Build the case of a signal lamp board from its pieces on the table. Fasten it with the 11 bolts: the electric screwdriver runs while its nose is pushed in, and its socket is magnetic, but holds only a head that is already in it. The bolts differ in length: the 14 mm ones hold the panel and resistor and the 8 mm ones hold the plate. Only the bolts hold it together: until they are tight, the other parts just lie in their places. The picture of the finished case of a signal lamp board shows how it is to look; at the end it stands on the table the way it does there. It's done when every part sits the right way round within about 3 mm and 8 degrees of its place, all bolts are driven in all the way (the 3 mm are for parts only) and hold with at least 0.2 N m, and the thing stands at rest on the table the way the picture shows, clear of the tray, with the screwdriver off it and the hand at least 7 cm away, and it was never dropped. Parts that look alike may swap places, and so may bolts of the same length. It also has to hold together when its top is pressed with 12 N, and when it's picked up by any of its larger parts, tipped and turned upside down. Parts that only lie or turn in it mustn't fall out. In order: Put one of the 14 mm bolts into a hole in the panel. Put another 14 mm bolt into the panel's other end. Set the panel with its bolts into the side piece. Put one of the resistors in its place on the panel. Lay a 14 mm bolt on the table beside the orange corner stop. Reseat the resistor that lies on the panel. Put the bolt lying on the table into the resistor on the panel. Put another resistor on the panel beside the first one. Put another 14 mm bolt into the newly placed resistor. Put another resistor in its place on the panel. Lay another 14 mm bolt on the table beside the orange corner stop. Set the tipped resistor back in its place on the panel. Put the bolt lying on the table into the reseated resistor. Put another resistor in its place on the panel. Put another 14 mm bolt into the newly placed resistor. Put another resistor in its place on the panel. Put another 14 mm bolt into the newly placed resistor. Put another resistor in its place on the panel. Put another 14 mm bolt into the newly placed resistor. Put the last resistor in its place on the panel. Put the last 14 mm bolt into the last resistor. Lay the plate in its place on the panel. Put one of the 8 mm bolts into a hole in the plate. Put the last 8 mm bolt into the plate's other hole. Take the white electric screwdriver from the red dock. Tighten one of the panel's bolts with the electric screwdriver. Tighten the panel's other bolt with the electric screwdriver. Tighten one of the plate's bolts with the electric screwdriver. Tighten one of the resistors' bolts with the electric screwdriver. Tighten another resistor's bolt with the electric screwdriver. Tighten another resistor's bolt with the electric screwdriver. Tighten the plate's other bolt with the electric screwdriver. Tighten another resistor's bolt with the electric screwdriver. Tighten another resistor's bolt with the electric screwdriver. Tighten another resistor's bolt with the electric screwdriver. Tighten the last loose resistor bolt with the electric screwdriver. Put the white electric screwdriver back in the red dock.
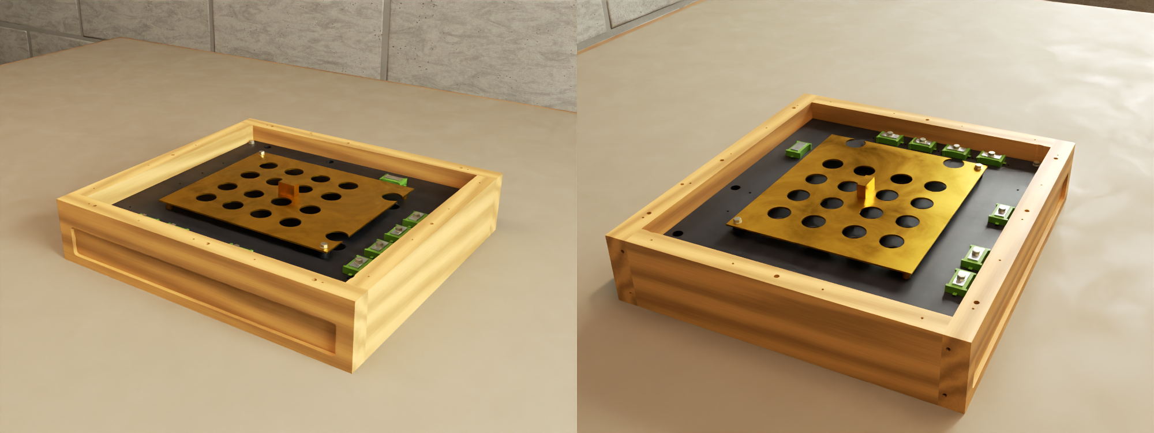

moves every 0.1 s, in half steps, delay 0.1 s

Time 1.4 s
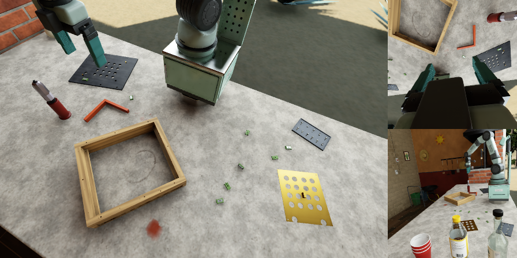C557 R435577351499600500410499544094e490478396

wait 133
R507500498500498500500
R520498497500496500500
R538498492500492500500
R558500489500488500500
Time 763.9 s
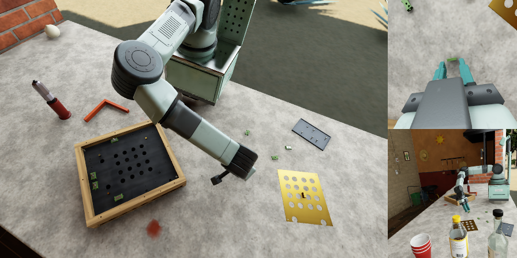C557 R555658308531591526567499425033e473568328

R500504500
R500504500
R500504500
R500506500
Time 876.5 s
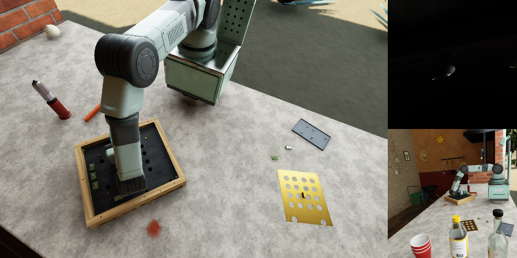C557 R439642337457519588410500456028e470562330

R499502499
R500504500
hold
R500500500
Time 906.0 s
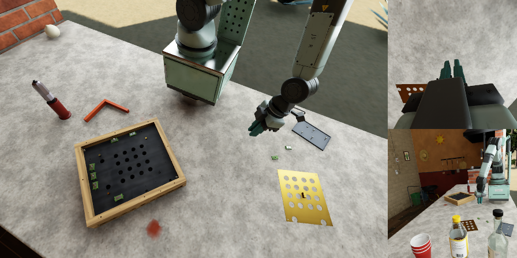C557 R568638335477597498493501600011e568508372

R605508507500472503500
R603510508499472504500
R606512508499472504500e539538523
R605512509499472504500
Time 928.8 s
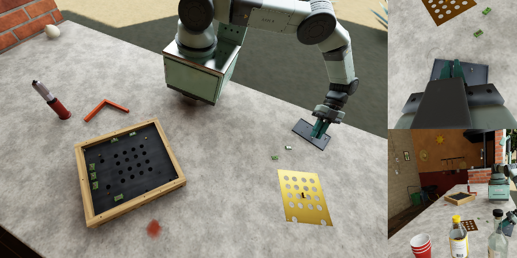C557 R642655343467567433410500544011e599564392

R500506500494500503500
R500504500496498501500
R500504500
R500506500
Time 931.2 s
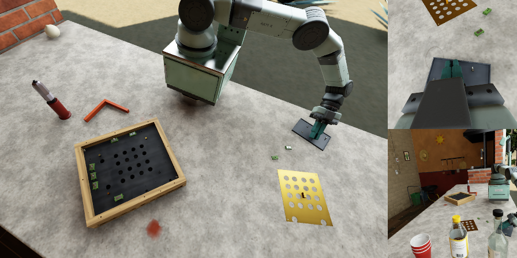C557 R642658343466562430410500544006e600570394

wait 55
R499492499
R497478500
R484462496503502503500
R465450494507502507500
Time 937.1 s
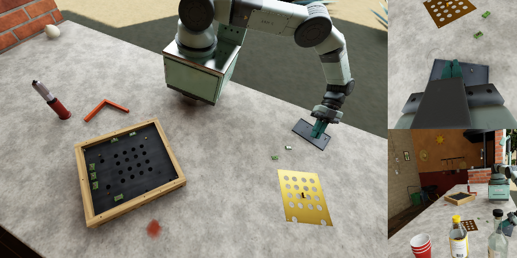C557 R642655343466562430410500544006e600567394

R439446488513502513500
R416456486519500515500
R399466483523500517500
R395472485526502517500
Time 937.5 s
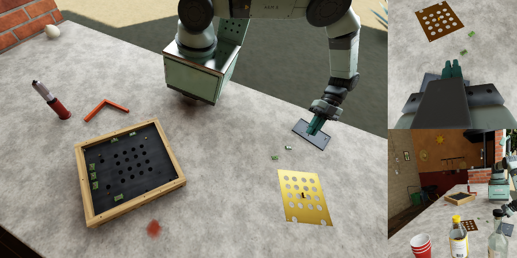C557 R627644340460566437411487543006e597548389

R394478486526502517500
R391482486527500515500
R391484489529498514500e448440444
R390486491530498512500
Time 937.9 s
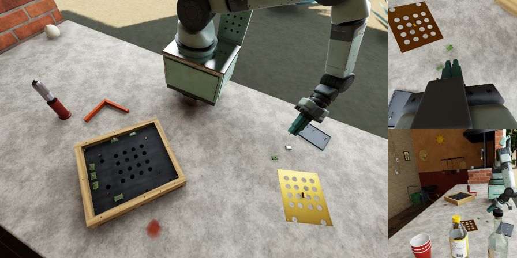C557 R603640337452572450413469538006e588532380

R391488492530498509500
R391490492530496507500
R395492493528496505500
R394492495530496504500
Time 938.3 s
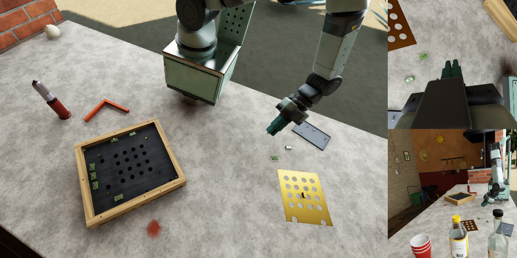C557 R579637335449579465414456527006e575520369

R395492496530494504500
R392494496530494501500
R395496499528494497500
R392496499527492495500
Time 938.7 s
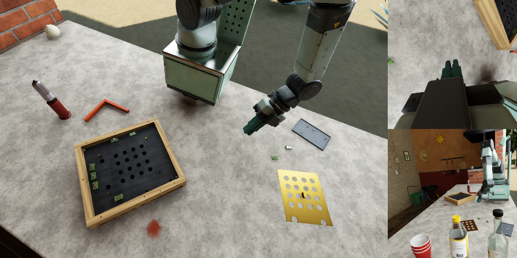C557 R556636335449584481414451513006e561511360

R392496499525492494500e415474465
R397496498524492493500
R397498500525490491500
R395498502524490490500
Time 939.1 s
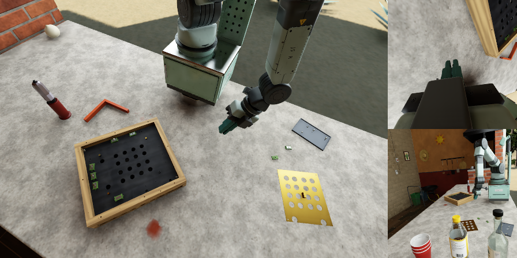C557 R533635334455589494411455497006e543505352

R398498502520490488500
R400500500518490487500
R397502500518488484500
R398502502515488484500
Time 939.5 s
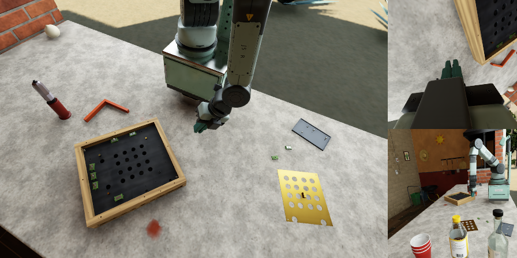C557 R510635335464593505408465484006e522502349

R398502502512488484500
R397504500511486483500
R395506499510486481500
R398508502507486481500
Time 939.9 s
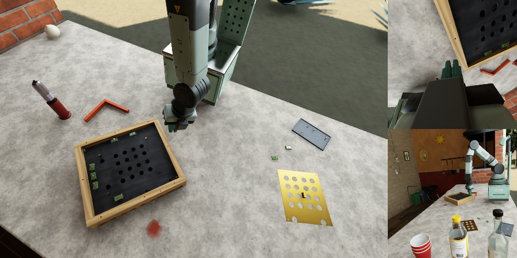C557 R487636335476596511406480472006e498501350

R398510502504484482500
R400512498503484483500
R408516497501488484500e389528543
R417518500500488486500
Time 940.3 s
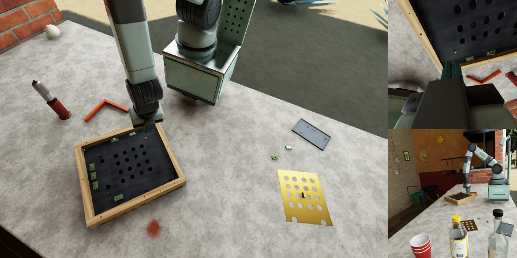C557 R465638335488598512408493461006e473504356

R439518500498490490500
R463516498497494494500
R479512499
R490506499
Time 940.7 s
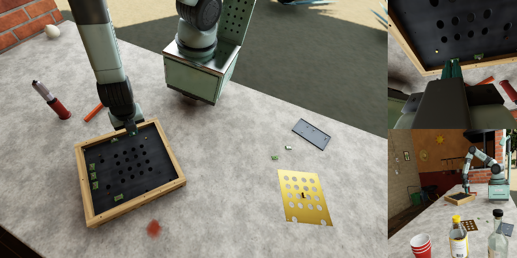C557 R454642335494599511410499456006e457510363

R496502499500500500500
hold
hold
hold
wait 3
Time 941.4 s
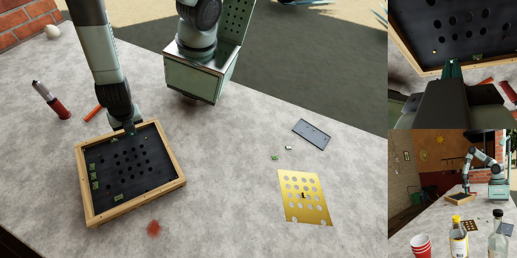C557 R453642335494599511410499456006e456511364

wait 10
R499502501
R499506501
R499508501501500499500
R499510501
R499510501
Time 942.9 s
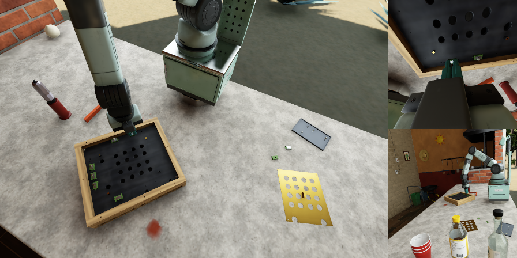C557 R452644335494599511410500456006e455512363

R500508500
R500506500
R500508500
R500508500
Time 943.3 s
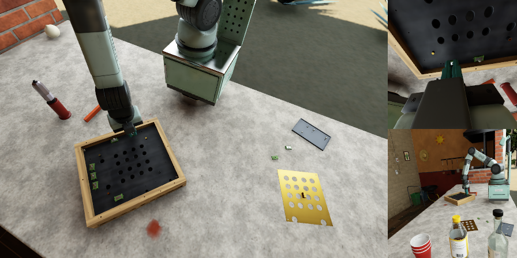C557 R452646335495599511410500456006e455513362

hold
R500504500
hold
hold
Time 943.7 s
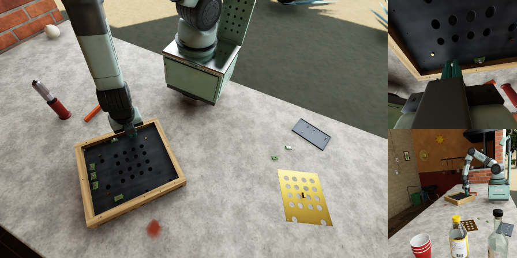C557 R452647335495599511410500456006e455514361

R499502501
R497502503
R497500503
R499500501503500503500
R500502500509500506500
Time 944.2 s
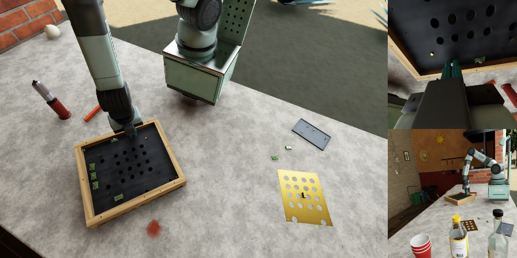C557 R452647336495599511410500456006e454514361

R501502499517500508500
R503502497523500511500
R503502497524500512500
R501504499524500512500
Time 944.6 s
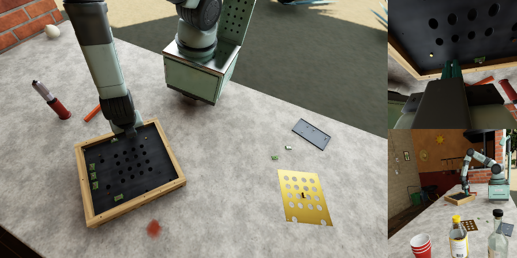C557 R452647335489597522410500456006e458516356

R500504497524500512500
R501504499520500511500
hold
hold
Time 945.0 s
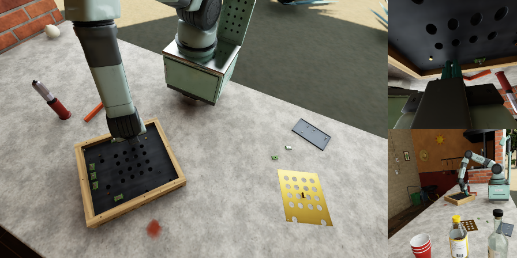C557 R452648335481590539410500456006e462522348

hold
hold
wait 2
R500500500501500499500
hold
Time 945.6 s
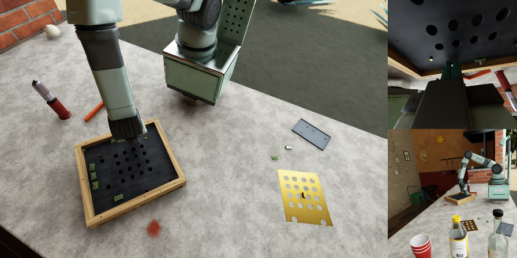C557 R452648335480590539410499456006e463522347

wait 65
R500500500500500500514
R500500500500500500506
hold
hold
